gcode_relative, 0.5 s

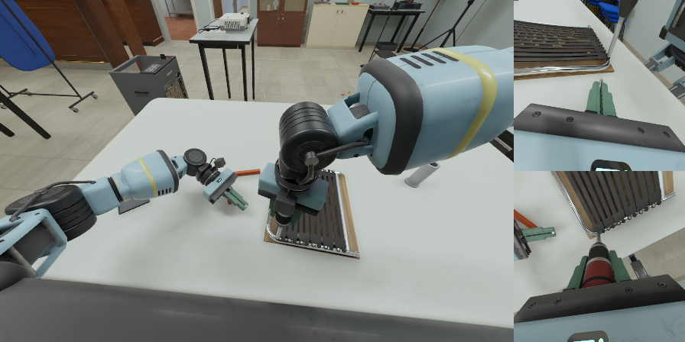R 373 -39 179, -4 2 -100, -34 -94 0, 37. L 461 72 46, -45 -80 -40, -87 49 1, 2. Base. Head 5 50. Camera 197 6 530, 64 6 -76, 8 -100 0

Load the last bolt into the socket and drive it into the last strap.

T1 G91 G1 X36.0 Y45.5 Z26.3 A-0.2 B-0.2 C15.6 S25.1
T2 G91 G1 X0.0 Y0.0 Z0.0 A0.0 B0.0 C0.0 S0.0
